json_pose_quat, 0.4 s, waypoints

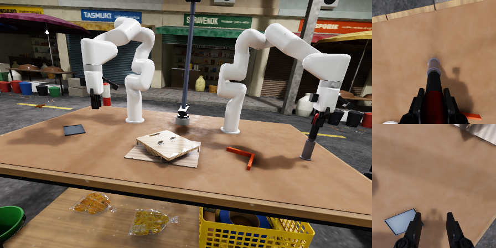R 400 -378 190, 0 0 -100, 94 34 0, 40. L 348 664 196, 0 0 -100, 99 -17 0, 30. Camera 1171 141 391, -94 -9 -32, -12 99 7
{"right": {"position": [0.400, -0.378, 0.190], "rotation": [0.000, -0.573, -0.820, 0.000], "gripper": 0.040}, "left": {"position": [0.348, 0.664, 0.196], "rotation": [0.002, 0.766, 0.643, -0.001], "gripper": 0.030}}

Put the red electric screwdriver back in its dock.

{"right": {"position": [0.400, -0.379, 0.190], "rotation": [0.002, -0.573, -0.820, -0.001]}, "left": {"position": [0.349, 0.664, 0.195], "rotation": [0.005, 0.766, 0.642, 0.000], "gripper": 0.049}}
